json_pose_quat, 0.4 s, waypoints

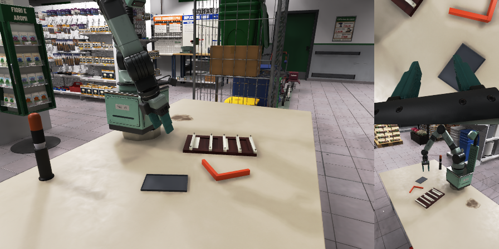R 297 -290 176, 14 34 -93, 92 -39 0, 58. Camera 701 -980 450, -39 86 -32, 91 41 0
{"arm": {"position": [0.297, -0.290, 0.176], "rotation": [0.104, -0.819, -0.544, -0.153], "gripper": 0.058}}

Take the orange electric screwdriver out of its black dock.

{"arm": {"position": [0.173, -0.373, 0.214], "rotation": [0.086, -0.780, -0.611, -0.108]}}
